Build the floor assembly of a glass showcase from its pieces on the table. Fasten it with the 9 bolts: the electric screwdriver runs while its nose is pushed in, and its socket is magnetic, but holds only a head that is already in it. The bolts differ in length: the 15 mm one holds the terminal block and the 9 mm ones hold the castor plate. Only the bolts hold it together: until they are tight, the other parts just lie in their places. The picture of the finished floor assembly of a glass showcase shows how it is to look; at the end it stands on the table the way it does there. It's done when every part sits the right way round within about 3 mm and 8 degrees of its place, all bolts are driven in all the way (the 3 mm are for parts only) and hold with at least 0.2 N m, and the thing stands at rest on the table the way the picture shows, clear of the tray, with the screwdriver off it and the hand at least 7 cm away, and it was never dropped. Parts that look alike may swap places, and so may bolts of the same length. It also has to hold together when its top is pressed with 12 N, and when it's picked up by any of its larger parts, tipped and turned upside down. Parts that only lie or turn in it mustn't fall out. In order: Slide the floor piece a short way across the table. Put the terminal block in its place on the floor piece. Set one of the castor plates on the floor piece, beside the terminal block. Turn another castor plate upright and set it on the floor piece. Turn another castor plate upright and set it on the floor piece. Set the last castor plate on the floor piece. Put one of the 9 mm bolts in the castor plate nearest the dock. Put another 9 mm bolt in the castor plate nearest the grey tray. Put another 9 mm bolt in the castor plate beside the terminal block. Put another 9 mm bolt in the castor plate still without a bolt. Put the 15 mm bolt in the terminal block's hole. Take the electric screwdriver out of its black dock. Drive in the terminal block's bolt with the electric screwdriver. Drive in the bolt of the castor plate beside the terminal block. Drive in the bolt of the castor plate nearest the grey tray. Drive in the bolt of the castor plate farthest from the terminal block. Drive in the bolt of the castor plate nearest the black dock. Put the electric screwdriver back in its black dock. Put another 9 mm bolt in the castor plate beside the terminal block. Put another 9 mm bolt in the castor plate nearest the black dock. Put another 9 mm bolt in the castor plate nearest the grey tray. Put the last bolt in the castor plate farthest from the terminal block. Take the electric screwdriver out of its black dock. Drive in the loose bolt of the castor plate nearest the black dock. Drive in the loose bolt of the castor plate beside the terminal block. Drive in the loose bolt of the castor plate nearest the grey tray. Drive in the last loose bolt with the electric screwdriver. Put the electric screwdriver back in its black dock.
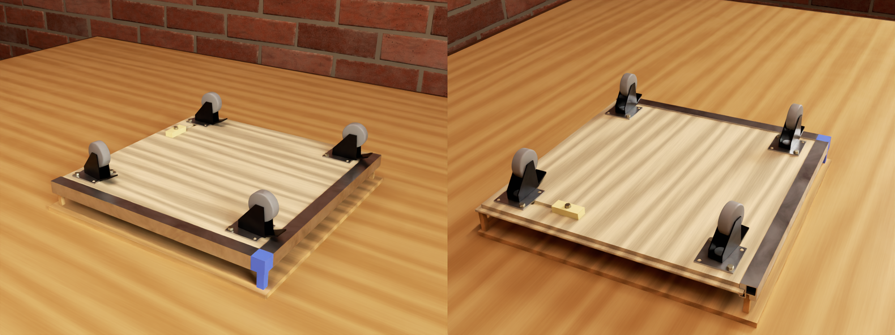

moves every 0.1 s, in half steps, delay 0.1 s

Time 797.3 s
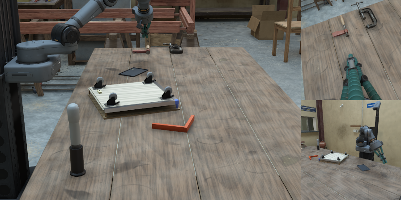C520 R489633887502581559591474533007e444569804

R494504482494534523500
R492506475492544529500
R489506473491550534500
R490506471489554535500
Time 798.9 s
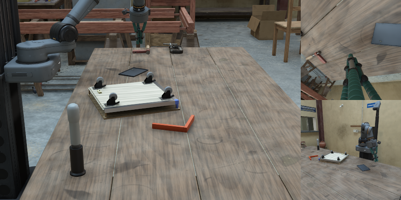C520 R481637863498595532518532407007e437558803

R488508470486562520500
R488506470486562517500
R488506470487562516500
R488506470487564516500
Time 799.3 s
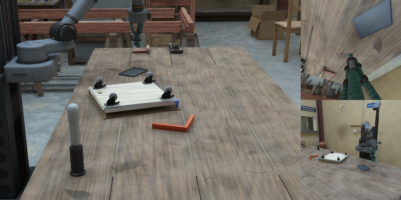C520 R479639856497597523468521407007e435557803

R491508467486564514500
R491506470486564511500
R490504471487564510500
R489504473485564509500
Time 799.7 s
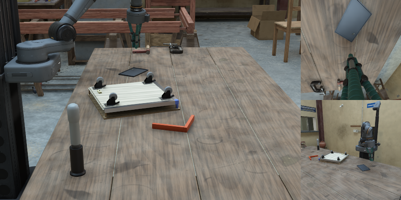C520 R477640849496599515426507433007e433556804

R490506471485564509500
R490508471485564506500
R491508470486564504500
R490508471486562504500
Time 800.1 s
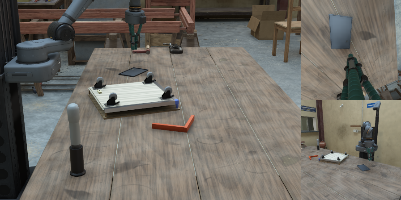C520 R475641843495600506403497476007e431555805

R491514472486556501500
R492526475487548500500
R492538481492538501500
R494550485494528501500
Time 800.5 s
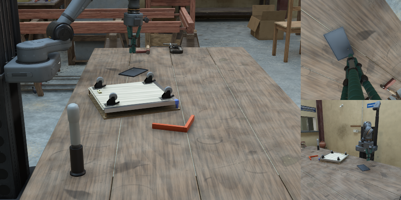C520 R473645837494600499402495519007e429555806

R496556489496516499500
R495556493497506500500
R495550496
R498538499
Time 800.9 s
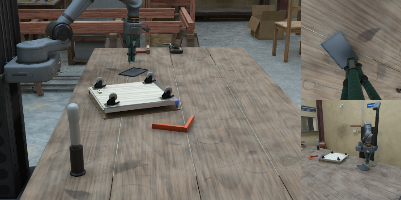C520 R471657834493600496406495533007e431558808

R499526502
R502514501
R500506500
hold
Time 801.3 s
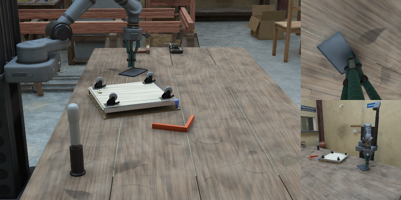C520 R471663834493600496406495533007e433560809

hold
hold
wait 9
R500502500500506500500
R500504503500526500500
